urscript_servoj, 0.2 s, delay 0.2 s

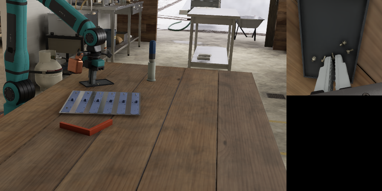R joints 32 -2 122 2 66 102, 492 -257 16, -8 8 -99, 71 -69 -11, 6. Base. Camera 667 -2103 502, 4 96 -29, 100 -3 3
servoj([0.5499, -0.0309, 2.1270, 0.0265, 1.1504, 1.7774])
rq_move(241)
set_base([0.000, 0.000, 0.0000])

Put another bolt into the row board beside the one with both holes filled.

servoj([0.5498, -0.0538, 2.0937, 0.0250, 1.2063, 1.7795])
rq_move(255)
set_base([0.000, 0.000, 0.0001])
